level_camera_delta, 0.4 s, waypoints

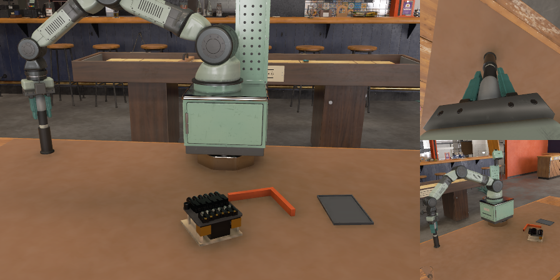R -580 364 1364, 0 100 0, 85 0 53, 35. Camera 502, 0 32 95, 100 0 0

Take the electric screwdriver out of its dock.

R499455500500499500465
